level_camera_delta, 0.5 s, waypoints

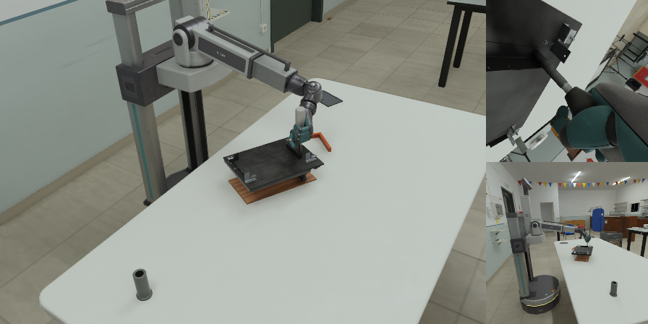R 120 907 1431, -84 20 -51, 54 41 -73, 0, tips 36 65 102, 19 32 74, 6 29 74, -8 26 68, -21 27 67. Base. Camera 1103, -3 57 82, 100 4 0

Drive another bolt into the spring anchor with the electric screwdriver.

R501494500499500501500t497506497i501498493m500499496r500501490l503501486 B500500500
